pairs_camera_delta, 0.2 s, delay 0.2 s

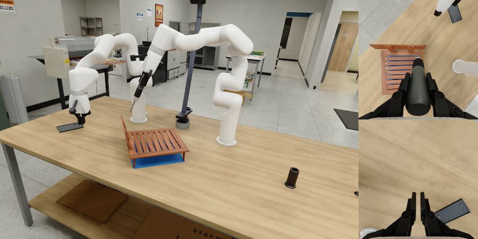R -559 3 1248, -5 94 33, -100 -4 -3, 8. L -181 -202 1116, -45 83 33, -29 -48 83, 31. Camera 646, 5 -92 -38

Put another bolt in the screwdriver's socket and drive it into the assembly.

R: position x=-39 y=-11 z=+59 rotation rx=+4.8 ry=+37.4 rz=+13.3 grip=+1 | L: position x=+38 y=+3 z=+47 rotation rx=+1.7 ry=-3.1 rz=-13.4 grip=-31
